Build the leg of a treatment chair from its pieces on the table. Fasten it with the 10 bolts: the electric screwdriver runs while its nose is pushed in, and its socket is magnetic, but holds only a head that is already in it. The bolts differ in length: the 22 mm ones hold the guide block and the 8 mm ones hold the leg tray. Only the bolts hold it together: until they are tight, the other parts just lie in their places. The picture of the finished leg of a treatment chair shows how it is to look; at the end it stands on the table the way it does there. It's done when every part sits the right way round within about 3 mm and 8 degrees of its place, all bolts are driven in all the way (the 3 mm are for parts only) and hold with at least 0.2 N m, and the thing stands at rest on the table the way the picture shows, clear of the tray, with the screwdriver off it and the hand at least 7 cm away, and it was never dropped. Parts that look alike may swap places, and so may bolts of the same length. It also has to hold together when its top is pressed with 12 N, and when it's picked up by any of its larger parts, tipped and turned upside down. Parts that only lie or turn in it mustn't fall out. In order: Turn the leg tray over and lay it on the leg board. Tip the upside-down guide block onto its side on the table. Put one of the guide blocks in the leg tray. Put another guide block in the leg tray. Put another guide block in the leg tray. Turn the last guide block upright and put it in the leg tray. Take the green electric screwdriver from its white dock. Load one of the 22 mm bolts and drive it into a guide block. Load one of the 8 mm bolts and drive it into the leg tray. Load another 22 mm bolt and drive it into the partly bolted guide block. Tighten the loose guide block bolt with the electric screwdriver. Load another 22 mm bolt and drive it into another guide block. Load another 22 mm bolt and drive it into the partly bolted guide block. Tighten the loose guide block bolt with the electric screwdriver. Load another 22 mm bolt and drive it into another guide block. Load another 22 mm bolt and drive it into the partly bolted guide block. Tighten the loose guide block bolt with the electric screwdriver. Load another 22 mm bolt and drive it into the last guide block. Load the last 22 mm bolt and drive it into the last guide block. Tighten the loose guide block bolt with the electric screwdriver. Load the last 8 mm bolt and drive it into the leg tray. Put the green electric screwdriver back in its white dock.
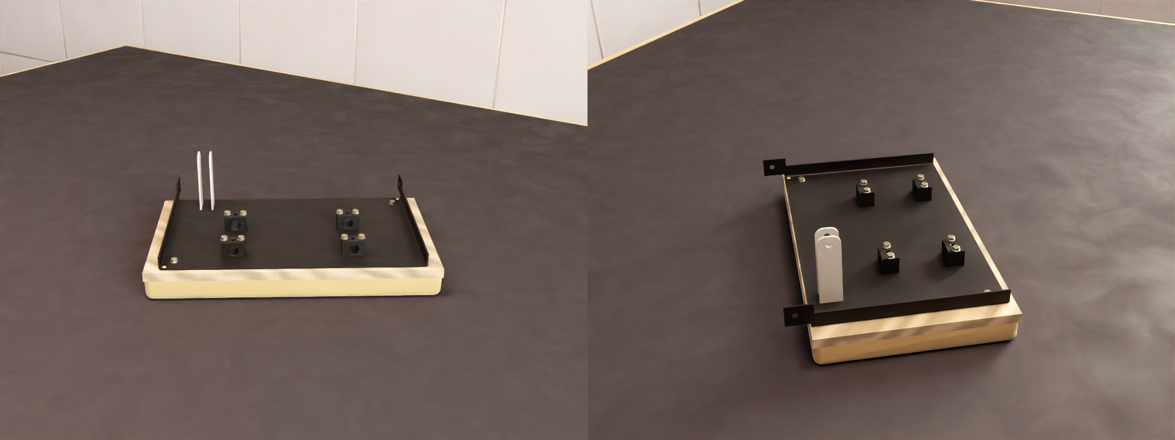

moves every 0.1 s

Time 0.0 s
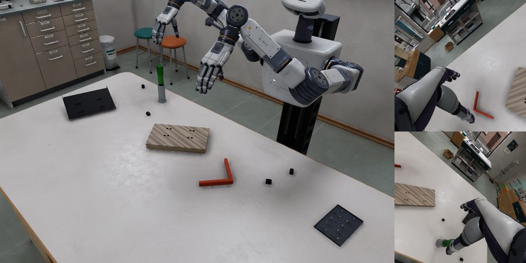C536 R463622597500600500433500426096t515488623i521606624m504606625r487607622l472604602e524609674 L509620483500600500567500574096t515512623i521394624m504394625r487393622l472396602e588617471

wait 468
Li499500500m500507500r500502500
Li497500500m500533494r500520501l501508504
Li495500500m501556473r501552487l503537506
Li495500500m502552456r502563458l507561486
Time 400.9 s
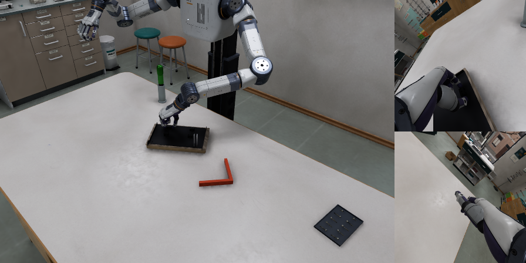C536 R369631621500600499447499415000t565596580i523581605m505584611r487578606l469567591e387628711 L464705538501600503599500488014t516473624i516432625m507456563r490457556l478458551e565642552

hold
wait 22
R503501500500499498500 L500499500
R511504502499497494500 L500496500
R522509504498495488500 L500490499t500501500i500501500m500500502r500501501l500501501
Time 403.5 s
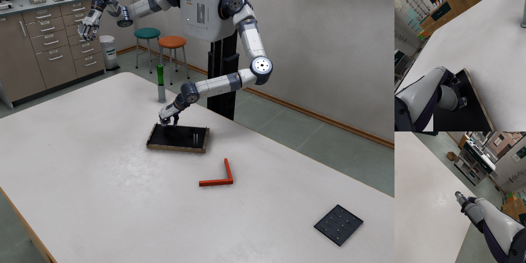C536 R371631621503600499448501415000t564596580i523581605m505584611r487578606l468568591e387629711 L464705538501600503599500488014t516473624i516432625m507456563r490457556l478458551e565641552

R535515507498492480500 L500480499t500502500i499500500m500501506r500501502
R544519507497490475500 L500469499i500499500m500502507r500502506l500501504
R549522507497488472500 L500458499500499500500t500502500m499501507r500501504l501503505
R549523505496488471500 L501451497500497500500m499500502l501501506
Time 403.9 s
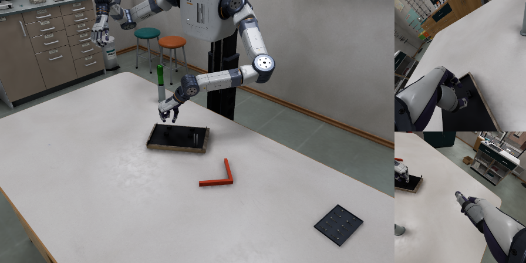C536 R385637623528596497459509409000t564596580i523581605m505584611r487578606l468568591e391634716 L464696538500600503599500489015t515474624i515432625m507457569r490459559l478460553e567638550

R544523499496488471500 L505448493500491500500m500500502r501502503
R539524493496488470500 L509447489500486500500m500500502r501502503l500499503
R535524487497487470500 L513448485500482500500r500501503l500500502e517474493
R533526482497487469500 L514448482499480500500m500500502
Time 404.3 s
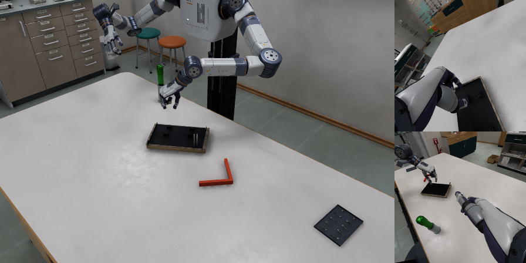C536 R403645623563578500480517404000t564596580i523581605m505584611r487578606l468568591e398645715 L466676535500600502600500502016t515475624i516431625m506457572r491461563l478460558e572629547

R531526479496487469500 L514449482499479500500m500499502r500499501
R528526475496487469500 L514450482499479499500r500499501
R521525469496487470500 L515450482500479499500r500499501
R516526462496487470500 L515449482500479500500r500499501
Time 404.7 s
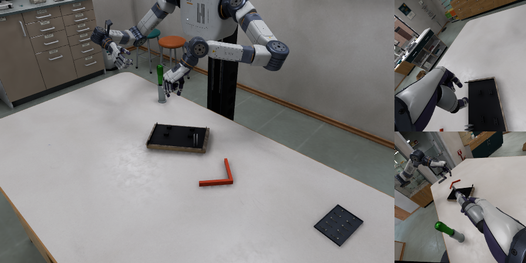C536 R417655613590542513507514401000t564596580i523581605m505584611r487578606l468568591e405656701 L473654527500600501594500533016t515475624i516431625m506457574r490460565l478461559e576621545

R512527456496487470500 L515449481499479500500r500500501
R511526457497488472500 L514452482499480500500
R509521465498491477500 L512461486499484499500
R508515476498493484500 L509472491500488499500
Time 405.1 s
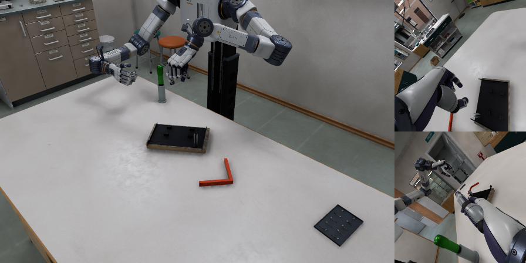C536 R421663597596506527527503404000t564596580i523581605m505584611r487578606l468568591e412659676 L478635520499600500582501557017t515475624i516431625m506457574r490460566l478461559e577614544

R504508488499497492500 L504486496
L501494499500498500500
hold
hold
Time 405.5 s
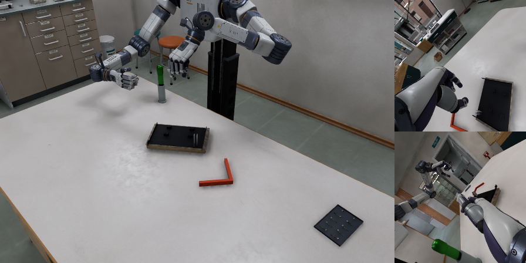C536 R422665594596500529529499404000t564596580i523581605m505584611r487578606l468568591e414657670 L479631519500600500579500561017t515475624i516431625m506457574r490460566l478461559e576613543

hold
R500500500
hold
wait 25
R505500503
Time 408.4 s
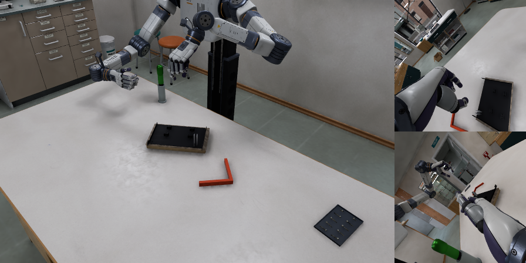C536 R422665595596500529529500404000t564596580i523581605m505584611r487578606l468568591e414658670 L479631519500600500579500561017t515475624i516431625m506457574r490460566l478461559e576613543

R512500507
R523500513
R532500519
R537501522500499500500
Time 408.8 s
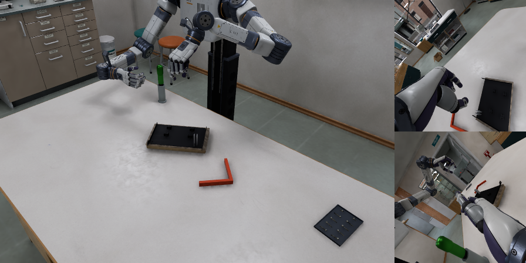C536 R432665600596500529529500404000t564596580i523581605m505584611r487578606l468568591e417663678 L479632519500600500579500561017t515475624i516431625m506457574r490460566l478461559e576613543

R538501523
R535501522
R531501521
R529500520
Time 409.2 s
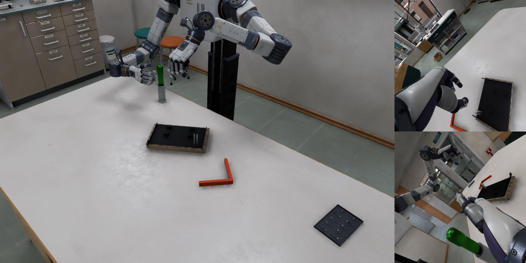C536 R444665607595500530530500405000t564596580i523581605m505584611r487578606l468568591e425669690 L479631519500600500579500561017t515475624i516431625m506457574r490460566l478461559e576613543

R528500521
R525500520
R520500520
R513500518
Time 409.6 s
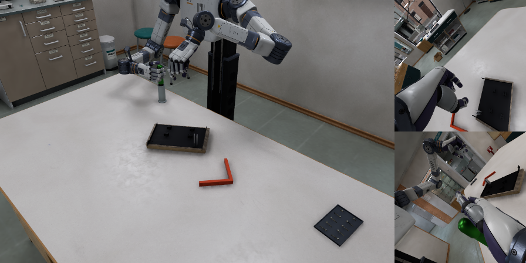C536 R455665616595500530530500405000t564596580i523581605m505584611r487578606l468568591e430672700 L479631519500600500579500561017t515475624i516431625m506457574r490460566l478461559e576613543

R508500517
R504500516
R503500516
R502500514
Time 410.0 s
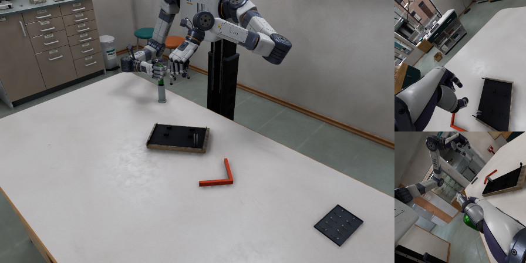C536 R457665622595500530530500405000t564596580i523581605m505584611r487578606l468570592e432672706 L479632519500600500579500561017t515475624i516431625m506457574r490460566l478461559e576613543

R502500512
R500500508l501498499
hold
hold
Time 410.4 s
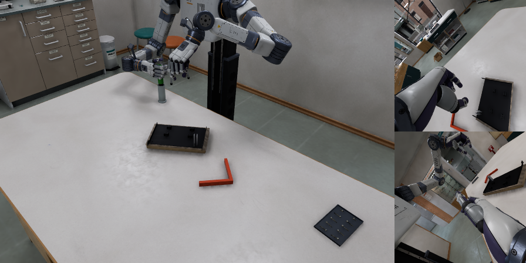C536 R457665624595500530530499405000t564596580i523581605m505584611r487578606l469570591e432672709 L479632519500600500579500561017t515475624i516431625m506457574r490460566l478461559e576613543

Rl500498499
hold
Ri500493497m500492497r500493497
Ri500487493m500485492r501486492l500499500
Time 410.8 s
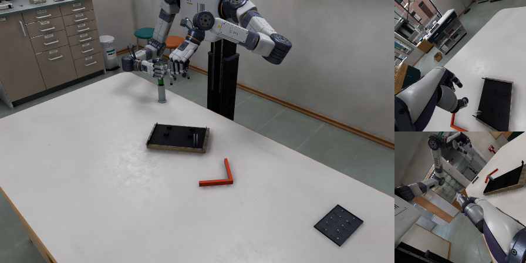C536 R457665625595500531531499405000t564596580i523579605m505583610r487577605l468569591e432672709 L479632519500600500579500561017t515475624i516431625m506457574r490460566l478461559e576613543

R499500502i500488493m500486492
Ri500489492m500488491r500488491
Ri500490491m500489490r500502502
R499501502i500491490m500490489
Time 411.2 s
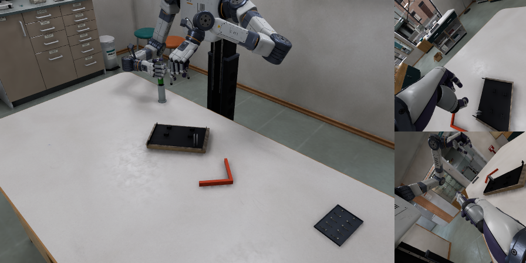C536 R457665625595500531531499405000t564596580i523562592m505563597r487565599l468570591e432672709 L479632519500600500579500561017t515475624i516431625m506457574r490460566l478461559e576613543

R499501503i500493490m500492489
Rm500494489
Ri499499499m500499499r500497498l500495496
R499501503t499500499i499499498m500499498r500496497l500494496
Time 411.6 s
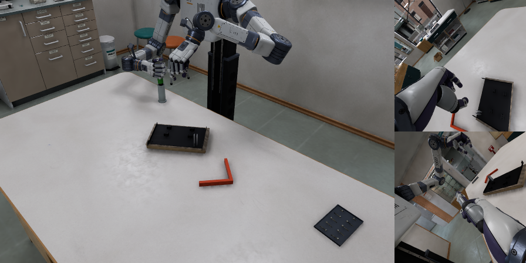C536 R457665625595501530530499405000t564596580i522557587m505557590r488567600l469568589e432672710 L479632519500600500579500561017t515475624i516431625m506457574r490460566l478461559e576613543

Ri500498497m500498497r500495497
R499500503t498501499r500495496l501495497
Rt494503499i500498496m500497496r500495496
Rt493503499i500498496m500498496r500495496l501495497
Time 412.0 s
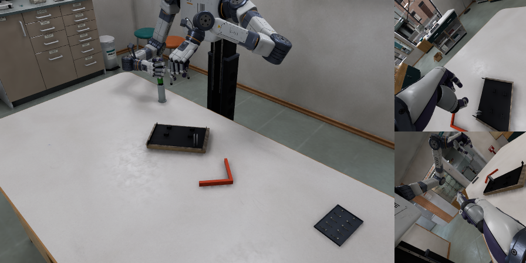C536 R457665626595501530530499405000t560598579i522554584m505555588r488561595l469565588e432672710 L479632519500600500579500561017t515475624i516431625m506457574r490460566l478461559e576613543

Ri500498496m500498496r500496496
Rt496501499m500498496r500497497
Rt498501499i500498496m500498496r500497497
Rm500498496r500497497
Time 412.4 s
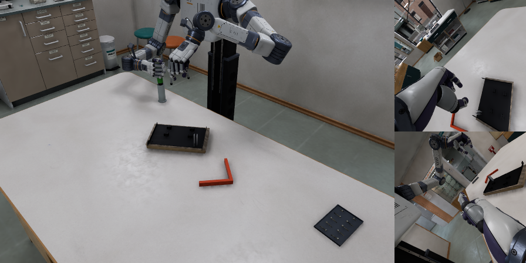C536 R457665626595501530530499405000t555599578i522552582m505552586r488558592l469563587e432672710 L479632519500600500579500561017t515475624i516431625m506457574r490460566l478461559e576613543

Rt499501500i500498496m500498496r500497497
R499499501m500498496r500497497
R499496501i500498496m500498496r500497497
R499491500m500498496r500498497l500498499
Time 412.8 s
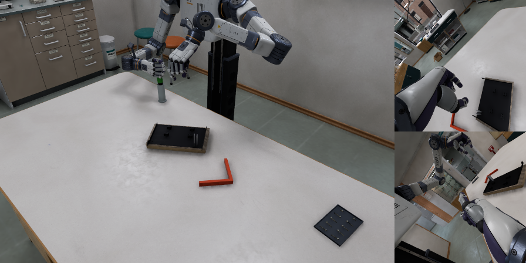C536 R457664626595501530530499405000t554600578i522549580m505549584r487555588l469562586e432672710 L479632519500600500579500561017t515475624i516431625m506457574r490460566l478461559e576613543

R500485499i500499496m500498496r500498497
R500478498i500499496m500498496r501498497l500498499
R501471498i500499496m500499496r501498497
R500464498i500499496m500499496r500498497l500498499
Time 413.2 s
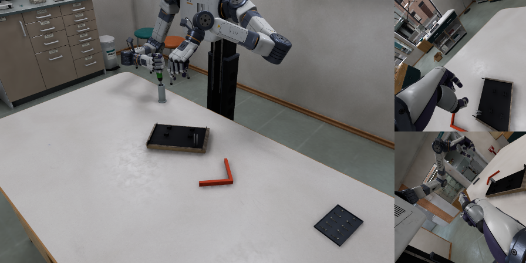C536 R457655625595500530530500405000t554600578i522547578m505547582r488553586l469560586e431672709 L479631520500600500579500561017t515475624i516431625m506457574r490460566l478461559e576613543

R500459498i500499496m500499496
R501456497i500499496m500499496r500498497
R502457497i500499496m500499495r500498497l501498499
R501464498i500499496r500498497
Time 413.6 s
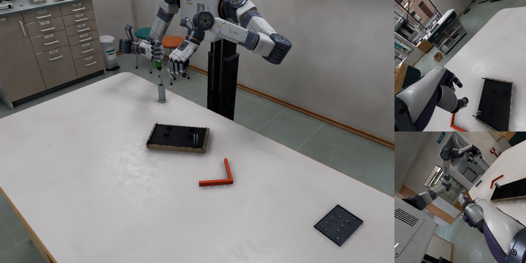C536 R457639624595500530530500405000t554600578i522546577m505545581r488551585l470558585e426670707 L479632519500600500579500561017t515475624i516431625m506457574r490460566l478461559e576613543

R500473499m500499495r500498497
R500485499i500499496m500499495r500498497l500498499
Rr500498497
Ri500499496m500499495r500498497l500498499
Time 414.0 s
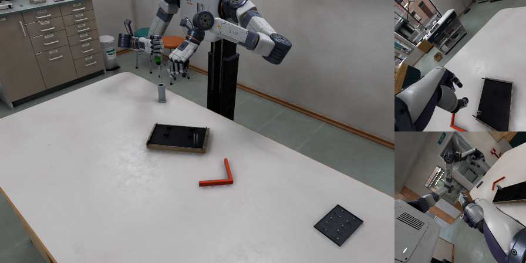C536 R457634624595500530530500405000t554600578i522544576m505543580r488549584l470556584e424669705 L479632519500600500579500561017t515475624i516431625m506457574r490460566l478461559e576613543

R500499500i500499496r500498497l500498499
Rm500499495r500498496
Ri500499495l500498499
Rm500500495r500498496
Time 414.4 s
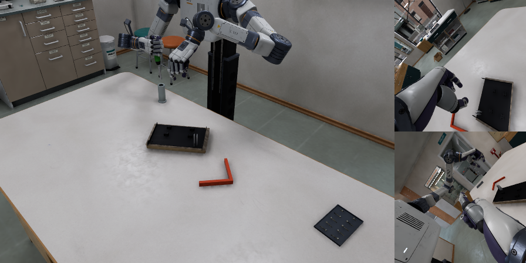C536 R457634624595500530530500405000t554600578i522543575m505542578r488547583l470554584e424669705 L479631519500600500579500561017t515475624i516431625m506457574r490460566l478461559e576613543

Rm500500495l501499499
Ri500500495m500500495l501499499
Rm500500495r500499496
Ri500500495m500500494r500499496l500498499
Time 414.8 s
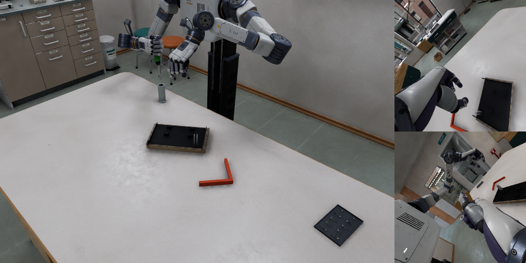C536 R457634624595500530530500405000t554600578i522541573m505540577r488545581l471553583e424669705 L479631519500600500579500561017t515475624i516431625m506457574r490460566l478461559e576613543

Rr500499496
Ri500500495m500500494r500499496l500498499
Rr500499496l500499498
Rm500500494r500499496l500499498
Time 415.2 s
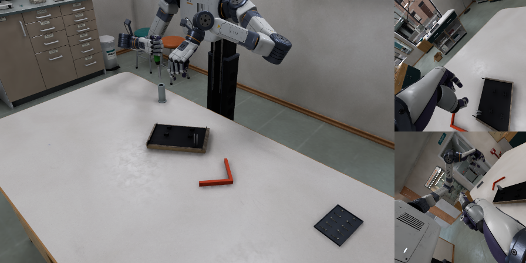C536 R457634624595500530530500405000t554600578i522540572m505538576r488543580l471551582e424669705 L479632519500600500579500561017t515475624i516431625m506457574r490460566l478461559e576613543

Ri500500495r500499496l500499498
Rm500500494r500499496
Rr500499496l500499498
Ri500500495m500501494r500499496
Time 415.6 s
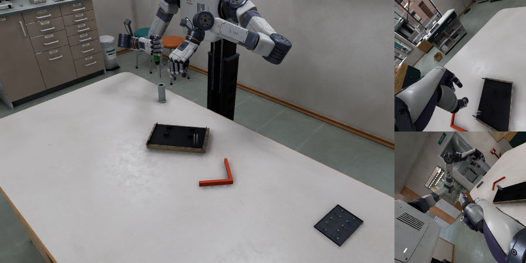C536 R457634624595500530530500405000t554600578i522539571m505537574r488541579l471550581e424669705 L479632519500600500579500561017t515475624i516431625m506457574r490460566l478461559e576613543

Rr500499496l500499498
Rm500501494r500499496
Ri500501495r500499496
Rm500501494r500499495l501499498
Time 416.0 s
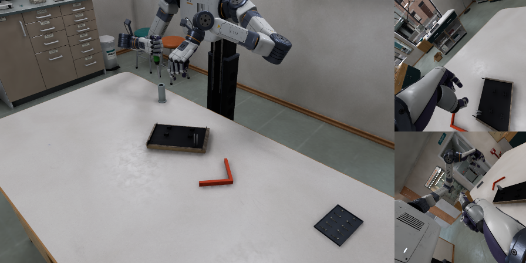C536 R457634624595500530530500405000t554600578i522538570m505536573r489540578l471549580e424669705 L479632519500600500579500561017t515475624i516431625m506457574r490460566l478461559e576613543

hold
Ri500501495m500501494
Rr500500496l500499499
hold
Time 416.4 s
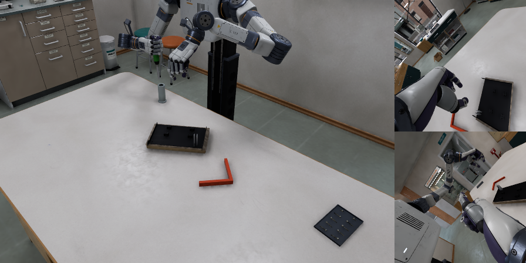C536 R457634624595500530530500405000t554600578i522537569m505535572r489539577l471548579e424669705 L479632519500600500579500561017t515475624i516431625m506457574r490460566l478461559e576613543

Ri500501496r500500497
Rm501501496
hold
hold
hold
Ri500501497
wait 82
Lt499503501i499496501
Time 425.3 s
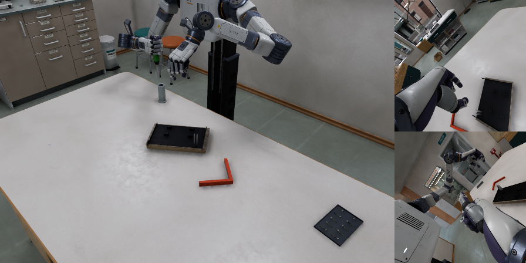C536 R457634624595500530530500405000t554600578i522537569m505534572r489538577l471547579e424669705 L479632519500600500579500561017t515475624i516431625m506457574r490460566l478461559e576613543

Lt500513502i499485502
Lt499525501i499475501
Lt500531499i500473499
Lt500525497i500477497
